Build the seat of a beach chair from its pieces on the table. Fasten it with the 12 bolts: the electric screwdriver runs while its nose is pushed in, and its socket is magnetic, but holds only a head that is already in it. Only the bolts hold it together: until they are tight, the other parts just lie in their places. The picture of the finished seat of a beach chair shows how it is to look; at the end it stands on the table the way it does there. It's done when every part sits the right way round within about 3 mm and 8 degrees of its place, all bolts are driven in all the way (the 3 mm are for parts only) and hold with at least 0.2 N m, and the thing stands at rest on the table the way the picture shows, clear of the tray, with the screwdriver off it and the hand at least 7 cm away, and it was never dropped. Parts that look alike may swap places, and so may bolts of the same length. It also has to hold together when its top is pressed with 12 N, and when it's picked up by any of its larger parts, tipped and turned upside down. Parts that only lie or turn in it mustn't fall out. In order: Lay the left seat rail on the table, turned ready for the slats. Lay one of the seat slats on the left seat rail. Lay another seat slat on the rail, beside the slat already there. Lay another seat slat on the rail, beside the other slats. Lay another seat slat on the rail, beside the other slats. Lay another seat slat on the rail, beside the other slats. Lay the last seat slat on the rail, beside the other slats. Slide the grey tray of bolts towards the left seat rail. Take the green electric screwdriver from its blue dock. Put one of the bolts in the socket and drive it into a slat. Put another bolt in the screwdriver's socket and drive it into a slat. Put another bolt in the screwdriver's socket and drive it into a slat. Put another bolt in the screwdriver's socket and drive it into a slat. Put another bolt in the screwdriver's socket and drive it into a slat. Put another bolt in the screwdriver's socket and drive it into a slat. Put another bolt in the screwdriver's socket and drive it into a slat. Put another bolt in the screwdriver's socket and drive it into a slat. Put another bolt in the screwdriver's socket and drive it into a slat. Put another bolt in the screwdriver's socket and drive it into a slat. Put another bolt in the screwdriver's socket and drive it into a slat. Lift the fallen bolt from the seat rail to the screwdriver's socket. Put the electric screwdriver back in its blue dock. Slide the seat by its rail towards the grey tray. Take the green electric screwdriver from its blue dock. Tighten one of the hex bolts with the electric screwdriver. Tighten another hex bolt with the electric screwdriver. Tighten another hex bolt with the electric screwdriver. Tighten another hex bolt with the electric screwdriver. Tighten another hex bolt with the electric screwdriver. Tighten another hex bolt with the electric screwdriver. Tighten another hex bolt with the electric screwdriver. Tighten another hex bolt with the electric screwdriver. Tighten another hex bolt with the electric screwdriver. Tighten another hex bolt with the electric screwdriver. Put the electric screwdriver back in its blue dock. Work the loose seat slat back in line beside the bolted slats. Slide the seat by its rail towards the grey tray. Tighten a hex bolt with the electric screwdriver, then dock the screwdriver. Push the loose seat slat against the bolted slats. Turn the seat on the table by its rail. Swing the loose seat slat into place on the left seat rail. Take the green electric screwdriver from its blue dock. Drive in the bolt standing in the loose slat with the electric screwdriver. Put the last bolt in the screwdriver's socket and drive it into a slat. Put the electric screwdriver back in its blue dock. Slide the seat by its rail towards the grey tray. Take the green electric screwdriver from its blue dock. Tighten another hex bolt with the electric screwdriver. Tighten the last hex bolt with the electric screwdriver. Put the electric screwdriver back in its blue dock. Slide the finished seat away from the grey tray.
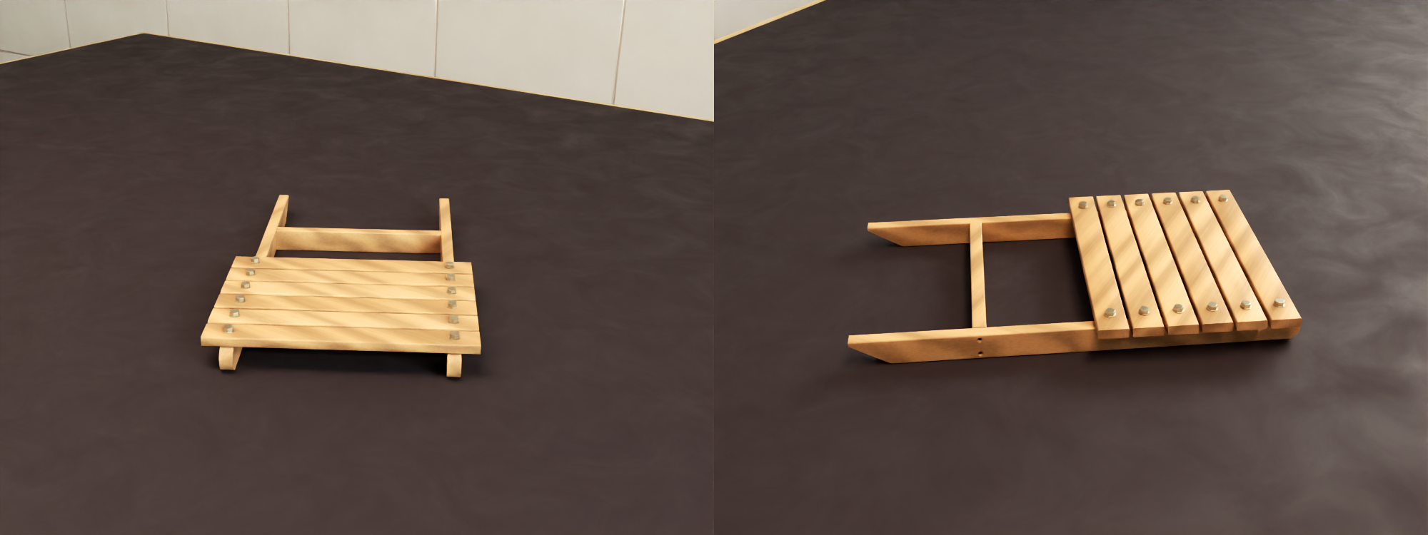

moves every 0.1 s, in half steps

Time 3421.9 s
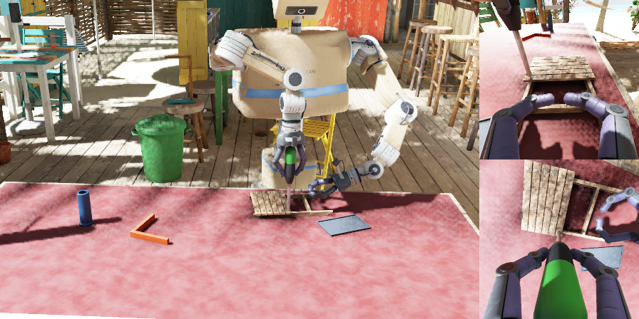C522 R543669635500600500597500524029t500477646i500522646e497571645 L562698654406534492491500600012t500515630i500486631e649639703

hold
hold
hold
hold
hold
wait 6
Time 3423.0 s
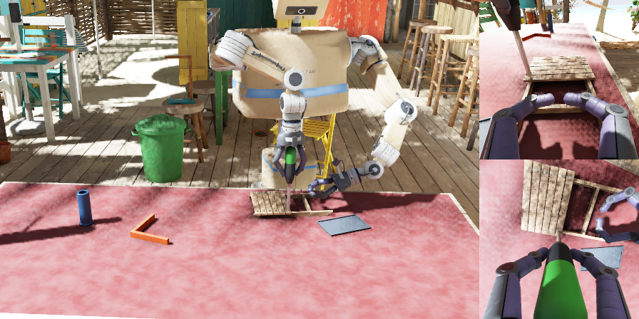C522 R543669635500600500597500524029t500477646i500522646e497571645 L562698654406534492491500600012t500515630i500486631e649639703

hold
hold
hold
hold
hold
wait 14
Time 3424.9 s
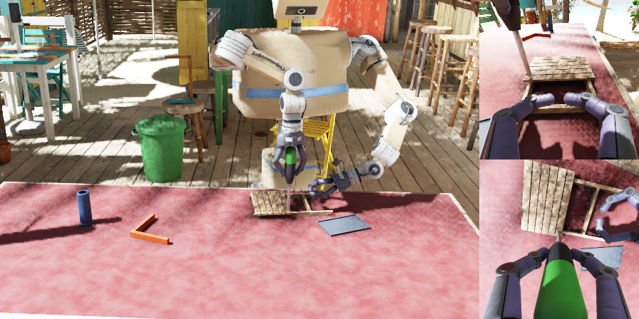C522 R543669635500600500597500524029t500477646i500522646e497571645 L562698654406534492491500600012t500515630i500486631e649639703

hold
hold
hold
hold
hold
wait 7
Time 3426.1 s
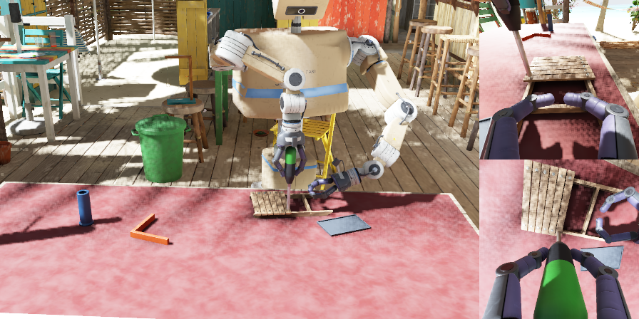C522 R543669635500600500597500524029t500477646i500522646e497571645 L562698654406534492491500600012t500515630i500486631e649639703

hold
hold
hold
hold
hold
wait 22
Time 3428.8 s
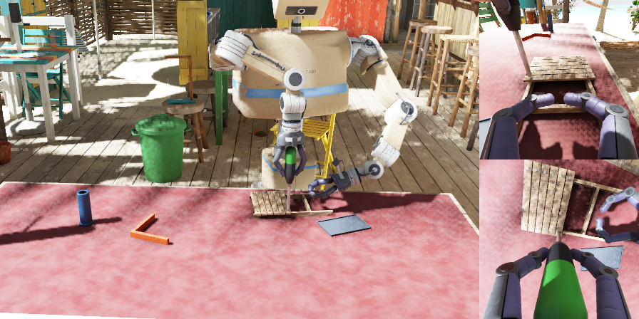C522 R543669635500600500597500524029t500477646i500522646e497571645 L562698654406534492491500600012t500515630i500486631e649639703

hold
hold
hold
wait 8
R499500503
R499502503
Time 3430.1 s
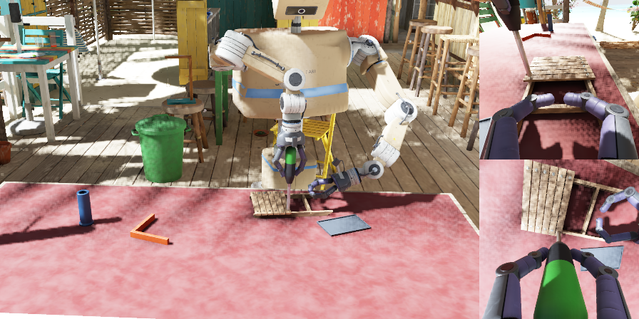C522 R543670635500600500597500524029t500477646i500522646e497571645 L562698654406534492491500600012t500515630i500486631e649639703

R499504503
R499504503
hold
Re504500500
hold
